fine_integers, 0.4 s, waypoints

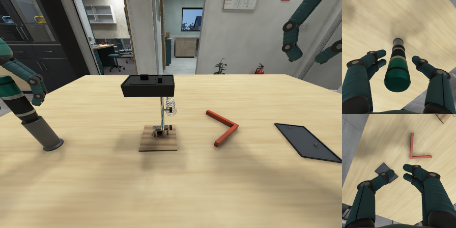R 433 -257 258, 0 0 -100, 76 64 0, 18, tips 0 -19 145, 12 17 147, -12 17 147. L 433 368 155, -4 1 -100, -51 86 2, 56, tips 0 37 145, 12 -35 146, -12 -36 147. Base. Head 0 35. Camera 196 0 286, 82 0 -57, 0 -100 0
43296,-25660,25759,13232,28477,-26,1833,0,-1857,14532,1151,1687,14657,-1152,1685,14655,43322,36792,15493,8247,-29976,-243,5582,0,3727,14539,1151,-3527,14628,-1151,-3603,14654,0,0,0,11,6126

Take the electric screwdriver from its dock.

43339,-25630,25766,13250,28459,-63,1797,0,-1804,14519,1151,1697,14652,-1151,1625,14682,43285,36861,15254,8259,-29970,-246,5593,0,3774,14545,1152,-3511,14648,-1151,-3588,14612,18,-4,-2,9,6121
